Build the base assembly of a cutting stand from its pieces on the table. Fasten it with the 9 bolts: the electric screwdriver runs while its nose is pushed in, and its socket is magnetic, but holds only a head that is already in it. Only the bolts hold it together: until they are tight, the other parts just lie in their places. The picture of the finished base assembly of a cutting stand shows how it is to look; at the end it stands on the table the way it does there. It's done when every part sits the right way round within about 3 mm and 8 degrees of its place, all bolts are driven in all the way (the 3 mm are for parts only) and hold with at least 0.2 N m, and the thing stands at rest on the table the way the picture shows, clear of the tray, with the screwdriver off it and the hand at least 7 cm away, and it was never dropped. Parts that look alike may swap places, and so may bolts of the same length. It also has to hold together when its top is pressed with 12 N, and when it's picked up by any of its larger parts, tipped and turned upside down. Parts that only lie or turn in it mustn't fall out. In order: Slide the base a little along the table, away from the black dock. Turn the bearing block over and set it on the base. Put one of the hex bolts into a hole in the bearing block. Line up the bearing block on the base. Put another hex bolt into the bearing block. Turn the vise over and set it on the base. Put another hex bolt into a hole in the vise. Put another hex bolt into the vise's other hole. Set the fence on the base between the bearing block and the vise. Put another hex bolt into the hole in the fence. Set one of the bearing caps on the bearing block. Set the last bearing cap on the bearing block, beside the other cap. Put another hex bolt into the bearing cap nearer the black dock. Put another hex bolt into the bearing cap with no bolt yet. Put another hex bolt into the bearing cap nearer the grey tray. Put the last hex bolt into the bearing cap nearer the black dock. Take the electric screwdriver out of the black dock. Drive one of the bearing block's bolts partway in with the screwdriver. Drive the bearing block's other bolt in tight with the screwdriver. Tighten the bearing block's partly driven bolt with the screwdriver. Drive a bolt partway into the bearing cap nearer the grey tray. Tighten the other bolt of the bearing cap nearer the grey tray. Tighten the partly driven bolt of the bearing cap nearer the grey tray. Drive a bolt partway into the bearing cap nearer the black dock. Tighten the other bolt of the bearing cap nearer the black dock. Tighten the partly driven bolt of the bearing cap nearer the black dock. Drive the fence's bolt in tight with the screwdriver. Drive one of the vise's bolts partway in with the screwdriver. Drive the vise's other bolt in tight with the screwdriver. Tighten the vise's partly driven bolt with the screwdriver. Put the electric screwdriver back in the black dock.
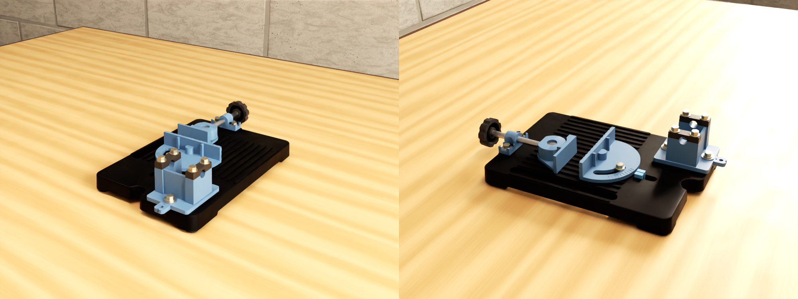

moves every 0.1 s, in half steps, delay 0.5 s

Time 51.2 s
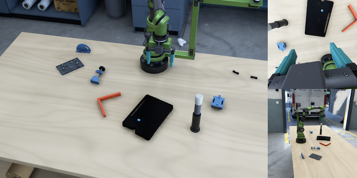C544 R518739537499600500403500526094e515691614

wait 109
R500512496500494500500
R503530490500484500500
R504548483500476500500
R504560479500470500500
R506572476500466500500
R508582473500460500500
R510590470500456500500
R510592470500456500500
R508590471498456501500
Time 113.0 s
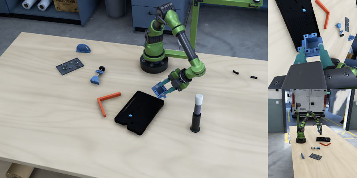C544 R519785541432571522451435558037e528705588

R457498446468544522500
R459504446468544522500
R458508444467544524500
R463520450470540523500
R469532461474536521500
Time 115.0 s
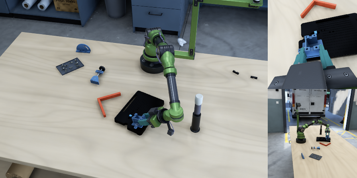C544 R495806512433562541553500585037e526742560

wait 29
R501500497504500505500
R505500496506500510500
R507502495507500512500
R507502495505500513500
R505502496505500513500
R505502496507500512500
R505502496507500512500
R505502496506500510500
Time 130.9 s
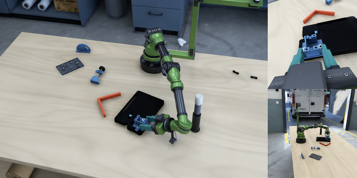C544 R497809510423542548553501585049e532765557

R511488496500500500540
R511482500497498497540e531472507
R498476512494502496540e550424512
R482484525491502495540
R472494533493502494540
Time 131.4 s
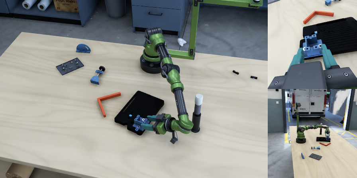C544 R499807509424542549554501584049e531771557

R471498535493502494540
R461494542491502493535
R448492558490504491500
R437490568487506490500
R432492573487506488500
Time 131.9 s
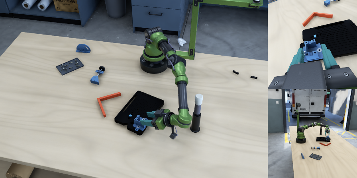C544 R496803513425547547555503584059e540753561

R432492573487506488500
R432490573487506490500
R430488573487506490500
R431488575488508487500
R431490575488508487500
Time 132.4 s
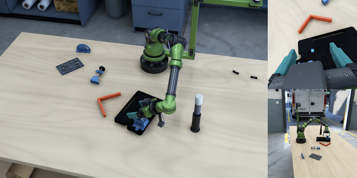C544 R482801529432558544558507581094e537729569

R432490573489508489500
R433490570489508489500
R431488571487508490500
R432488573487506488500
R435490574488508487500
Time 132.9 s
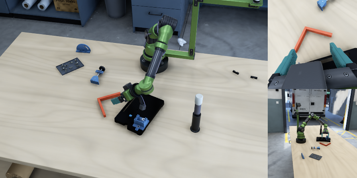C544 R463798550442571540564510576094e527711581

R434490572489508489500
R431488571489508489500
R431488571491508489500
R434488572490508487500
R433488570488508487500
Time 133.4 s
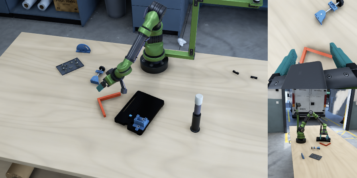C544 R444796570453581535571511570094e515701592

R431486571489510489500
R434486572491510489500
R434488572491508489500
R434488572491508489500
R434488572490508487500
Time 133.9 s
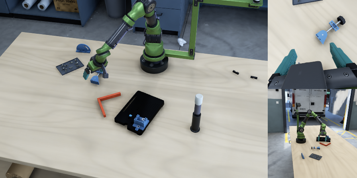C544 R427793588464588530577509564094e505697600

R433490570490508487500
R435490569491508489500
R441490563494508490500
R450492552494508491500
R466496538495504493500
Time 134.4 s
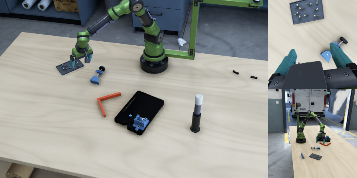C544 R407789610479595524583505555094e488699606

R484498519
R495498504
hold
hold
hold
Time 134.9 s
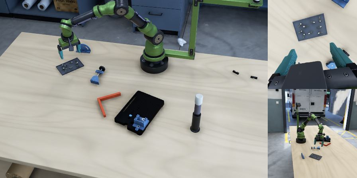C544 R393787625490598519587500549094e474705610

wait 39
R501504502504492499460
R500510506510474498460
R502514510516458496460
R501516513519448493500
R501518513520444492460
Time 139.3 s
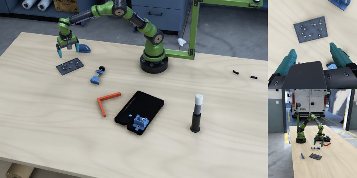C544 R392787626490598518587500549094e472707611

R502518514522444491460
R501518513523446488467
R502518514524446486500
R502520514524446486500
R501518513524446486500
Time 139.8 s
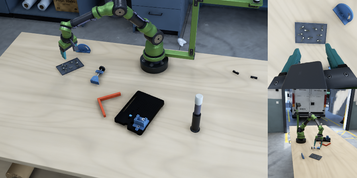C544 R392791629486595528561486578056e472706610

R501518513526448483500
R502518514527450481500
R503518514526450479500
R503518512528450478500e495506498
R501518513528450478500
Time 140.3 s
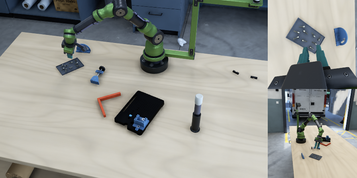C544 R393796633480589540512462592023e472707609

R502518514529452475500
R503518512529454475500
R503516514529456475500
R502516514530456473500
R501518513531456470500
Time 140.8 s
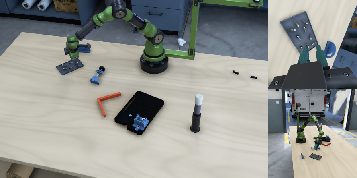C544 R393801636475582551460443572023e471708608

R503518512531458470500
R502516514533458469500
R501516513532460468500
R503516512533462465500
R503516512533464465500
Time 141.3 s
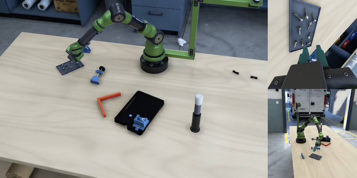C544 R394805639471574561425443534023e469711604

R503516514533464465500
R503516512532466468500
R502514510529472469500
R501510508521480477500
hold
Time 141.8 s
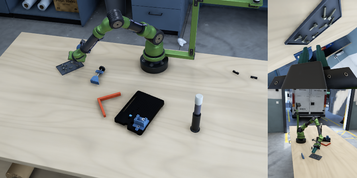C544 R394810643467562571406471481023e466718598

R500500500502498499500
hold
hold
hold
hold
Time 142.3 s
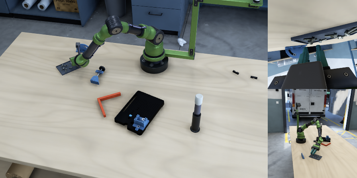C544 R395813646464554576410500457023e464722594

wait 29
R500504504502500499493
R496512512
R493516516
R494512513
R496508510
R496508510
R497508508
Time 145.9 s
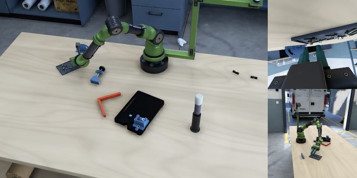C544 R394814646464553576410500457023e464723594

hold
hold
R500500500499500498484
hold
hold
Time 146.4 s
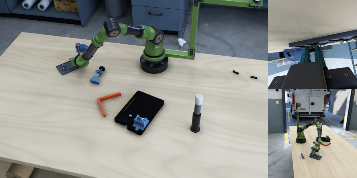C544 R393817650464553577410500457016e461726595

hold
hold
hold
hold
hold
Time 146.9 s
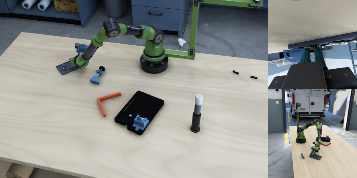C544 R393817650464554576410501457015e461726595

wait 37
R499494498
R499480498
R503464497498500501500
R508454493494500502500
R514446481491502504500
R523438467487504505500
R532440451483506505500
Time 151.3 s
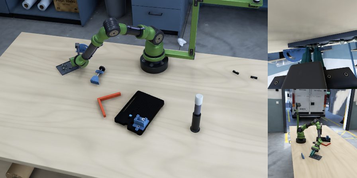C544 R393816650464554576410501457011e461726595

R535450432478508505500
R538464418476508505500
R539482409474508506500
R537496405474510506500
R537502403475510503500
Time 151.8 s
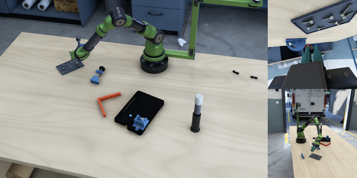C544 R397802644463559572409494459011e470713599

R537504403475510503500
R537504403474510504500
R537504403474510504500
R539504404475510503500
R544502407475510503500
